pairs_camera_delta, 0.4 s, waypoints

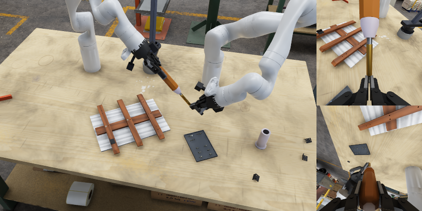R 13 -135 1168, 64 68 36, 0 -48 88, 30. L 157 0 1225, -57 21 79, 46 -72 52, 3. Camera 1014, 0 -70 -71

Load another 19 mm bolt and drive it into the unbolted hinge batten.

R: position x=-2 y=-3 z=-1 rotation rx=+0.0 ry=+0.3 rz=-0.2 grip=-30 | L: position x=-3 y=-3 z=-1 rotation rx=+0.2 ry=-0.3 rz=+0.4 grip=+1
